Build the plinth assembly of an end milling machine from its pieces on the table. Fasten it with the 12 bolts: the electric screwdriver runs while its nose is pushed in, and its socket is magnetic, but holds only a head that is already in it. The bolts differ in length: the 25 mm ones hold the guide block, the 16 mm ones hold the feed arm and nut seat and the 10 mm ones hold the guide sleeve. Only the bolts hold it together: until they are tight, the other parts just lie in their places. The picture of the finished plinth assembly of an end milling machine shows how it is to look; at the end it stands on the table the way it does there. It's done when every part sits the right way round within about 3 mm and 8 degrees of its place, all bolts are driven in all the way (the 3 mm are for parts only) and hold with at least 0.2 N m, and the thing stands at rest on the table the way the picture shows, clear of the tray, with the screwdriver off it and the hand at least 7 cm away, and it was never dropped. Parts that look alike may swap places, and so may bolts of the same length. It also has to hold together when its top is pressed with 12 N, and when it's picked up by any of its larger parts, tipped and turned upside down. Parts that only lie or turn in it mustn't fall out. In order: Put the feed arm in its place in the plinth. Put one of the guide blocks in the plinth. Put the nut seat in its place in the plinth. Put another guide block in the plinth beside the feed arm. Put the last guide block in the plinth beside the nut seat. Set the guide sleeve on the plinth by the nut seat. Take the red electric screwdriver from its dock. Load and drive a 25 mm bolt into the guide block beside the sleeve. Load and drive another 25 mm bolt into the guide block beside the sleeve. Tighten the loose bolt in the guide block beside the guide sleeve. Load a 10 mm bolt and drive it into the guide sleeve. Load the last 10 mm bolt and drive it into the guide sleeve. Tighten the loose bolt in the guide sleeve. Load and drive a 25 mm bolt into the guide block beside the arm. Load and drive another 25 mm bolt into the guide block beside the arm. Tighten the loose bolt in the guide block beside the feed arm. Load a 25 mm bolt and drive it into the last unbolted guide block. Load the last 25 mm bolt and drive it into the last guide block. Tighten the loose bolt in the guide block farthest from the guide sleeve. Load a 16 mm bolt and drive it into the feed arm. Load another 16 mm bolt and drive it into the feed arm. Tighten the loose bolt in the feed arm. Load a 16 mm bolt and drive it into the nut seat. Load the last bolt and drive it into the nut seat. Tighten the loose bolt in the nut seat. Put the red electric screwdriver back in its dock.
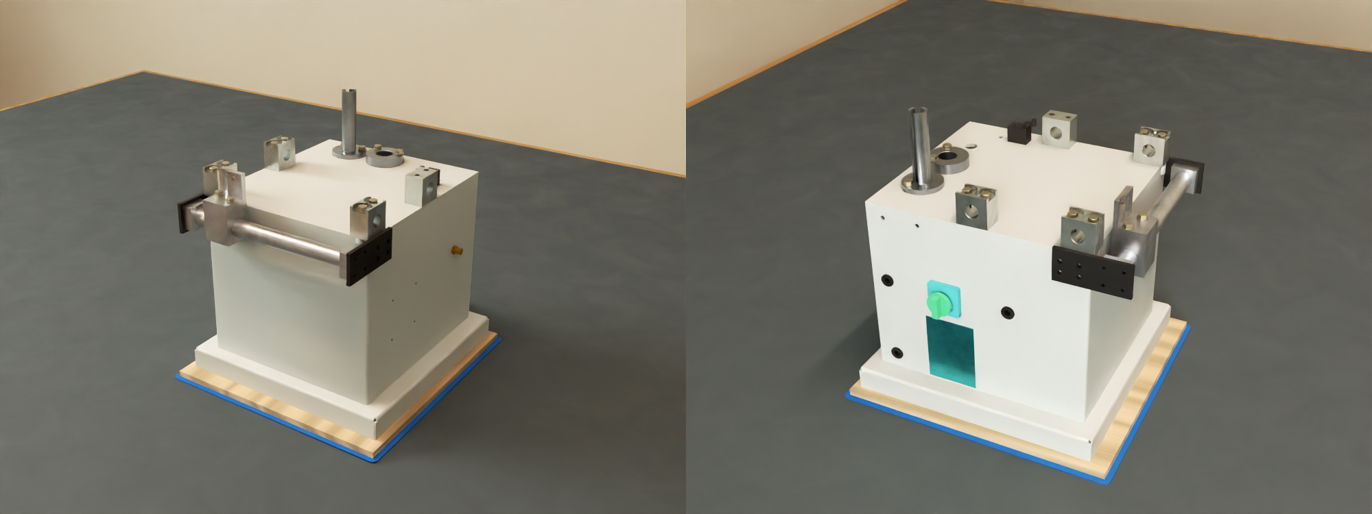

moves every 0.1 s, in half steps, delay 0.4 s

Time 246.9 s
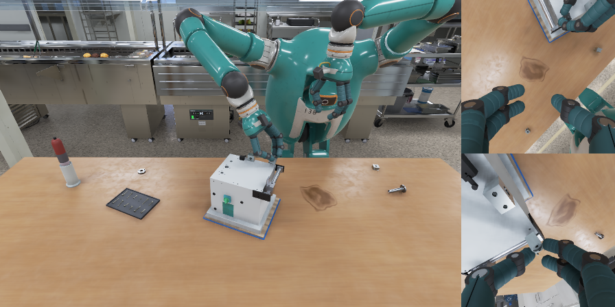C533 R532607411550585482569474568008t500488644i512513646m488511645e466526479 L567574418500600500445499583033t500525645i512475646m488476647e637509443

hold
Rt500502500
hold
Ri500497499
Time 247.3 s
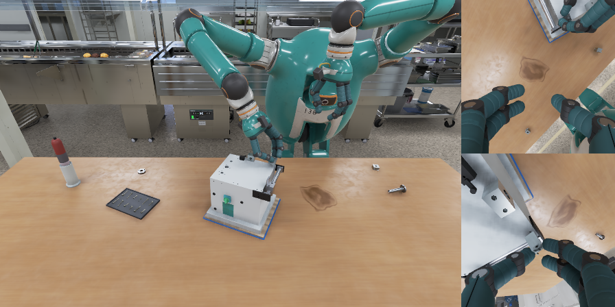C533 R532608411550585482569474567008t500487645i512513646m488511645e466526479 L567574418500600500445500583033t500525645i512475646m488476647e637509443

Ri500496499m500499500
Rt500502499
Rt500503499
hold
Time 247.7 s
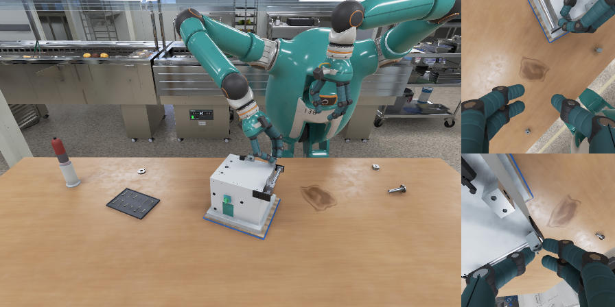C533 R532608411550585482569474567008t500488645i512513646m488511645e466526479 L567574418500600500445500583033t500525645i512475646m488476647e637509443

Ri500498499
Rt500502499i500499500m500499500
hold
hold
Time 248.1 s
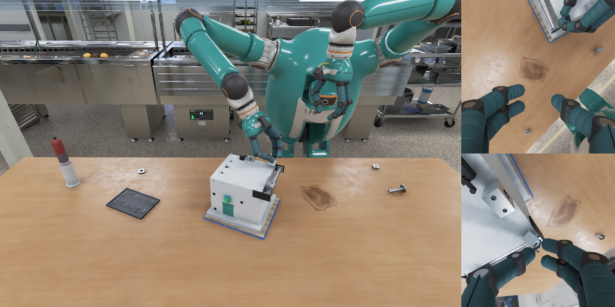C533 R532608411550585482569474567004t500489644i512510645m488511645e466526479 L567574418500600500445500583033t500525645i512475646m488476646e637509443

hold
hold
hold
hold
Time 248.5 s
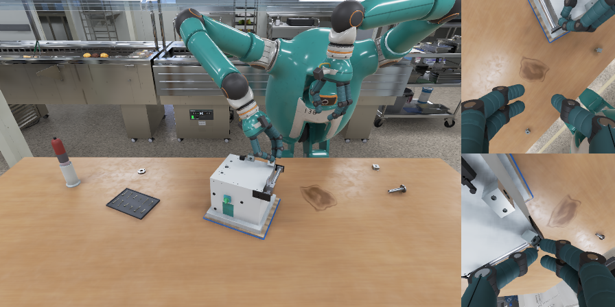C533 R532608411550585482569474567001t500491644i512510645m488510645e466526479 L567574418500600500445500583033t500525645i512475646m488476646e637509443

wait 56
R500500500501500497500
R500500500500500500500
hold
hold
hold
hold
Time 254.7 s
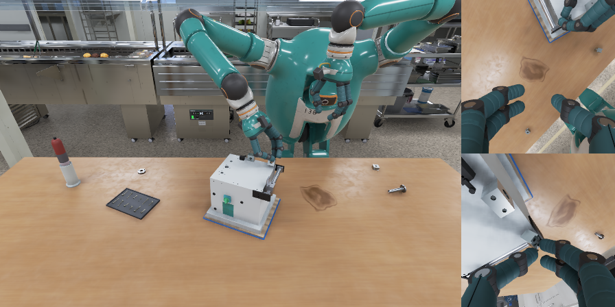C533 R532608411550584482569473567001t500491644i512510645m488510645e466526479 L567574418500600500445500583033t500525645i512475646m488476647e637509443

hold
hold
hold
hold
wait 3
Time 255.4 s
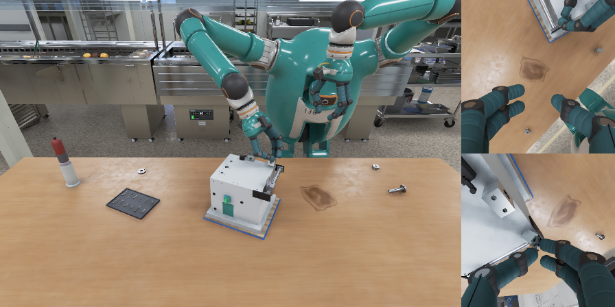C533 R532608411550585482569474567001t500491644i512510645m488510645e466526479 L567574418500600500445500583033t500525645i512475646m488476647e637509443

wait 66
R500500500500502500500
R502500499500504500500
R502500499500508500500
R501500497500508500500
R501500497500510500500
R502500496500510500500
R503500498500508500500
R502500499
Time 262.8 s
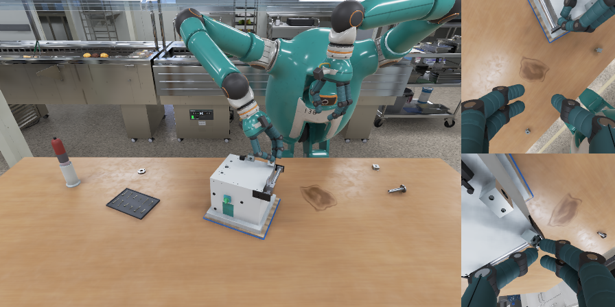C533 R532608411549585480572474565001t500491644i512510645m488510645e466526480 L567574418500600500445500583033t500525645i512475646m488476646e637509443

R499502498499502498500
hold
R500504500
hold
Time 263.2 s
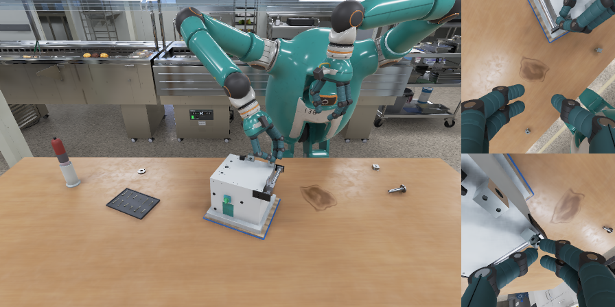C533 R532608410548585477576473560001t500491644i512510645m488510645e467525480 L567574418500600500445500583033t500525645i512475646m488476647e637509443

hold
hold
hold
hold
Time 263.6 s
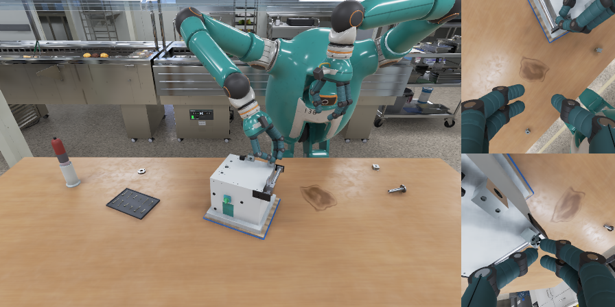C533 R532608410549584476576473560002t500491644i512510646m488510645e466525480 L567574418500600500445500583033t500525645i512475646m488476647e637509443

hold
hold
hold
hold
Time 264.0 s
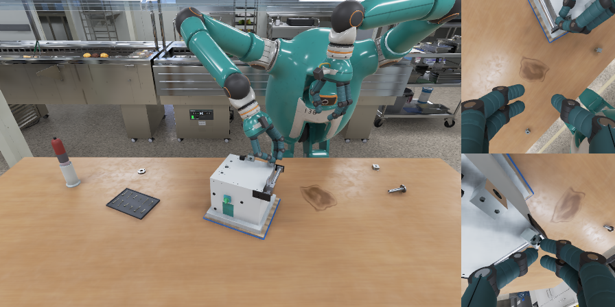C533 R532608410549584476576473560002t500491644i512511646m488510645e466525480 L567574418500600500445500583033t500525645i512475646m488476647e637509443

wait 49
R500500500500496500500
R502500499500492500500
R503500498500492500500
R503500498500492500500
R502500499500490500500
R502500499499492498500
R502502499499494498500
